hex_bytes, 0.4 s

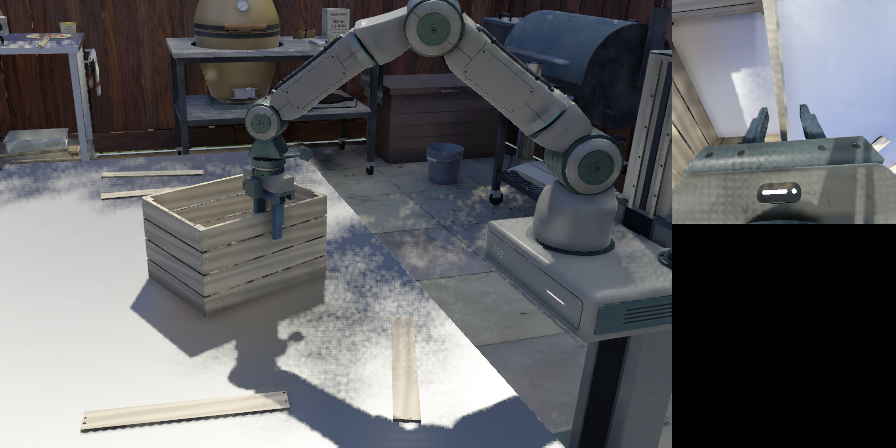R -124 517 1245, 0 100 -1, 67 0 -74, 44. Base. Camera 662, 1 37 93, 100 -2 0

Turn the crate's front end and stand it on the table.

8077F7876800800800989800800800
